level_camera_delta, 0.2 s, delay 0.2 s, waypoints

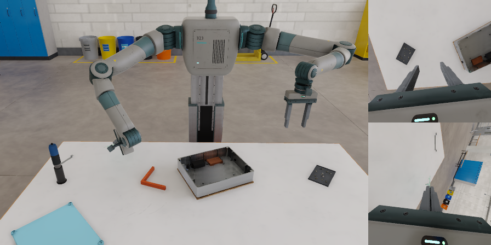R -354 740 1208, -47 53 70, -34 -85 41, 1. L 516 604 1145, 0 100 0, -100 0 -4, 71. Base. Camera 896, 0 46 89, 100 1 0

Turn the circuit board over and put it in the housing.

R568453486527515440502 L441465482500546500500 B500500500
